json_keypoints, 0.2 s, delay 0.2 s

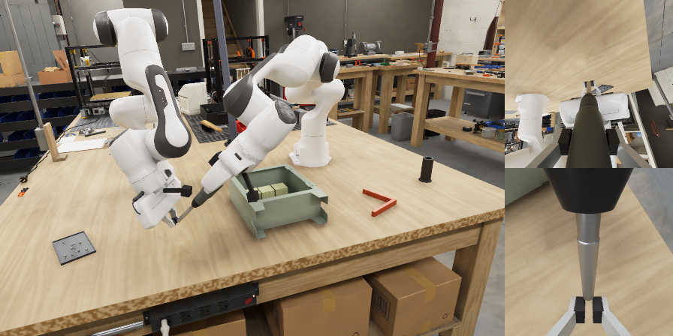R 528 -326 90, 22 37 -90, 87 -50 0, 8. L 596 -208 210, -35 -61 -71, 79 -60 12, 37. Camera 1413 -333 582, -89 26 -37, 30 95 -5
{"right": {"points": [501.7, -371.1, 198.5, 515.5, -319.5, 90.2, 539.6, -333.4, 90.2]}, "left": {"points": [638.6, -135.1, 295.7, 618.6, -225.0, 213.8, 573.7, -190.9, 206.9]}}

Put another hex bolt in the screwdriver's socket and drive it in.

{"right": {"points": [501.6, -371.1, 198.6, 515.0, -319.2, 90.3, 540.0, -333.6, 90.3]}, "left": {"points": [640.5, -130.0, 302.6, 616.6, -217.3, 220.4, 579.3, -189.0, 214.6]}}
